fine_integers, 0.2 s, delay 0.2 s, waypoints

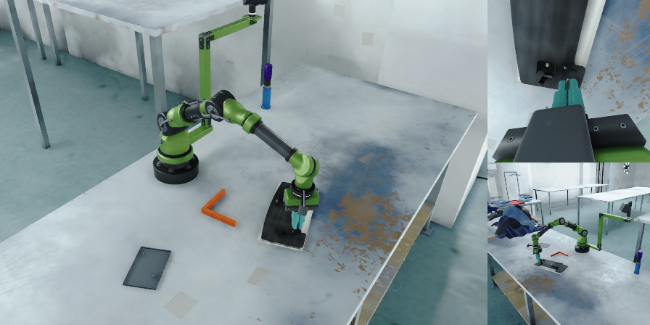R 546 -50 72, -3 2 -100, 75 66 -1, 6. Camera 996 -1009 1005, -47 68 -56, 81 58 3
54600,-5039,7161,-12797,-28240,-95,605

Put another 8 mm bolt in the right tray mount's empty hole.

55307,-4007,5109,-12513,-28517,-145,4
